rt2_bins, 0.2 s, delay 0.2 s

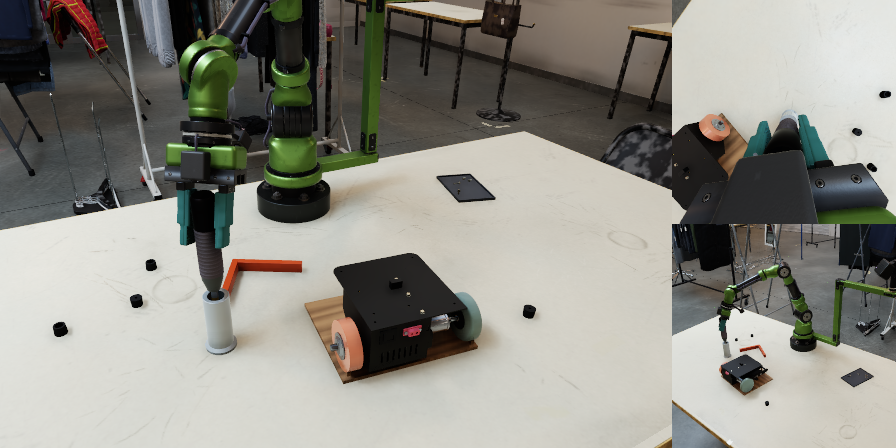R 388 -297 199, 30 -20 -93, -60 -80 -2, 38. Camera 999 -427 557, -77 42 -49, 47 88 2

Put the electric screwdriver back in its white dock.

0 128 128 124 128 128 128 178
